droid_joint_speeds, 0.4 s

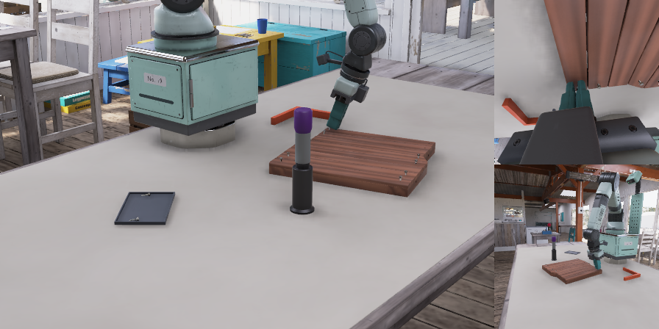R joints -44 55 -12 112 26 35 -6, 285 190 47, -31 -11 -94, 31 -95 1, 6. Camera 1287 -1265 583, -62 70 -34, 75 66 -1

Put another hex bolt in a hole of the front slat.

[0.00, 0.01, 0.01, -0.01, 0.00, -0.01, 0.00, 1.00]
